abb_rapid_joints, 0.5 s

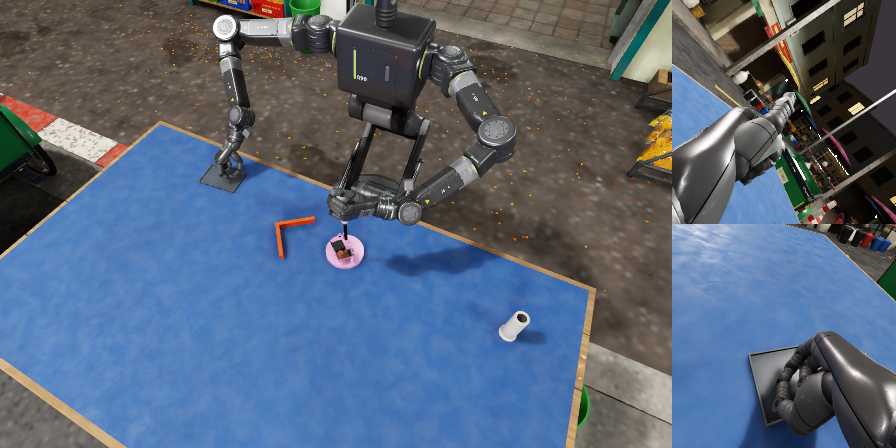R joints 89 74 -119 111 25 -41 114, 476 -368 13, 19 29 -94, 84 -55 0, 0, tips 18 39 106, 19 52 107, 7 44 64, -10 41 57, -21 41 51. L joints 92 44 -111 81 53 44 128, 584 86 302, -18 -96 19, -98 16 -11, 0, tips 66 -95 79, 21 -44 84, 5 -35 76, -11 -32 71, -29 -43 73. Torso joints 252. Base. Camera 1176 413 1065, -52 -27 -81, -45 89 -1
T_ROB_R: MoveAbsJ [89.2,74.3,-118.8,111.0,25.2,-41.4,114.5], vmax, fine, tool0;
T_ROB_R: g_MoveTo 0.0;
T_ROB_R: Set_thumb [17.8,38.7,105.6];
T_ROB_R: Set_index [19.2,51.5,107.4];
T_ROB_R: Set_middle [6.7,44.2,63.6];
T_ROB_R: Set_ring [-9.6,40.9,57.4];
T_ROB_R: Set_little [-21.4,41.0,51.5];
T_ROB_L: MoveAbsJ [92.3,44.1,-111.1,80.6,53.4,43.9,127.9], vmax, fine, tool0;
T_ROB_L: g_MoveTo 0.0;
T_ROB_L: Set_thumb [66.1,-94.9,78.8];
T_ROB_L: Set_index [21.3,-44.0,84.1];
T_ROB_L: Set_middle [5.4,-35.4,75.6];
T_ROB_L: Set_ring [-10.8,-32.5,71.0];
T_ROB_L: Set_little [-28.6,-42.9,72.6];
Set_torso [251.9];
Set_base [0.0,0.0,0.0];

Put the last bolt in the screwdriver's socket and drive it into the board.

T_ROB_R: MoveAbsJ [89.9,74.9,-118.6,111.6,26.2,-40.9,113.2], vmax, fine, tool0;
T_ROB_R: Set_thumb [18.7,43.6,103.4];
T_ROB_R: Set_index [20.0,46.2,104.0];
T_ROB_R: Set_middle [6.7,44.9,62.8];
T_ROB_R: Set_ring [-10.1,42.5,55.8];
T_ROB_R: Set_little [-21.0,40.8,51.7];
T_ROB_L: MoveAbsJ [91.7,44.4,-110.0,82.0,54.8,42.4,126.4], vmax, fine, tool0;
T_ROB_L: Set_thumb [63.8,-95.6,79.7];
T_ROB_L: Set_index [21.3,-44.0,79.0];
T_ROB_L: Set_middle [5.3,-36.6,70.5];
T_ROB_L: Set_ring [-11.1,-33.6,66.2];
T_ROB_L: Set_little [-28.7,-43.0,71.0];
Set_base [-0.1,-0.1,0.0];
